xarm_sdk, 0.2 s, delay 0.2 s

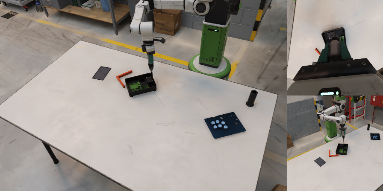R 654 -220 999, 0 1 -100, 75 66 0, 33. Base. Camera 1652 381 1897, -57 -39 -73, -49 87 -9
arm.set_servo_cartesian([653.5, -219.8, 999.0, 179.9, -0.5, 131.5])
arm.set_gripper_position(298)
base.move(0.0, 0.0, 0.0)

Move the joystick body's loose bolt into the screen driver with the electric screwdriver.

arm.set_servo_cartesian([659.2, -224.0, 1017.8, 179.9, -0.4, 133.0])
arm.set_gripper_position(0)
